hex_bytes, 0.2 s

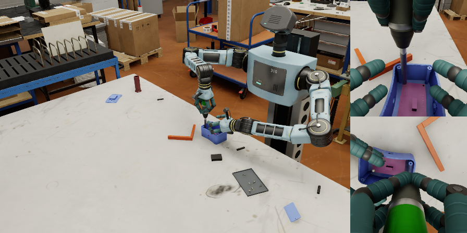R 107 777 1360, 0 100 2, -74 -1 67, 0, tips 21 -3 125, 19 8 128, -19 8 128, -19 -13 130. L 144 836 1333, -65 29 70, 73 0 68, 54, tips 19 35 118, 19 -35 118, -19 -35 118, -19 35 118. Base. Camera 929, -3 51 86, 100 6 0

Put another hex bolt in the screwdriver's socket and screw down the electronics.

7FC800829800800800FFF80080080080080080080080080080080080080080080080080080083E800800800800800800800800800800800800800800800
